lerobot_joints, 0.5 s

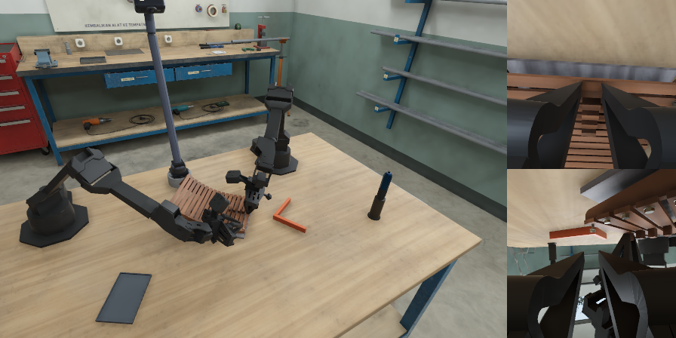R joints 42 48 67 79 52 -105, 425 74 74, -16 91 -39, -99 -17 0, 13. L joints 41 21 97 16 63 -96, 350 149 50, -16 -19 -97, 77 -64 0, 17. Camera 1048 -253 751, -72 43 -54, 49 87 4
{"right_j1.pos": 42.2, "right_j2.pos": 48.5, "right_j3.pos": 66.7, "right_j4.pos": 79.2, "right_j5.pos": 52.1, "right_j6.pos": -104.7, "right_grip.pos": 20, "left_j1.pos": 41.1, "left_j2.pos": 20.9, "left_j3.pos": 96.9, "left_j4.pos": 16.3, "left_j5.pos": 62.7, "left_j6.pos": -96.2, "left_grip.pos": 26}

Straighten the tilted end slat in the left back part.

{"right_j1.pos": 42.2, "right_j2.pos": 48.5, "right_j3.pos": 66.7, "right_j4.pos": 79.2, "right_j5.pos": 52.1, "right_j6.pos": -104.7, "right_grip.pos": 20, "left_j1.pos": 41.1, "left_j2.pos": 20.9, "left_j3.pos": 96.9, "left_j4.pos": 16.3, "left_j5.pos": 62.7, "left_j6.pos": -96.2, "left_grip.pos": 10}
